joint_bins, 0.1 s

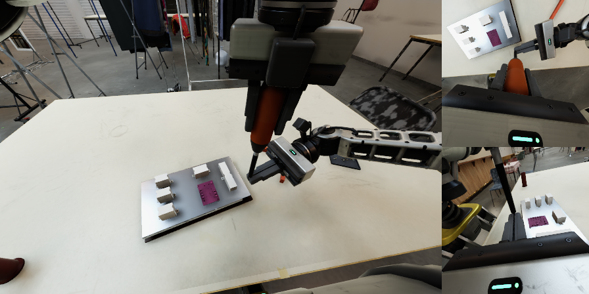R joints 74 72 -100 117 -17 55 -106, 296 -114 150, -25 95 -20, 97 26 0, 1. L joints 117 -5 -79 88 -63 99 -101, 291 -105 311, 1 0 -100, -32 -95 0, 34. Torso joints 336. Base. Head -8 46. Camera 120 -12 450, 69 -10 -72, -15 -99 0

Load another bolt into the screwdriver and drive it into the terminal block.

128 128 128 128 128 128 128 0 125 128 131 128 125 131 105 0 128 128 128 128 128 128
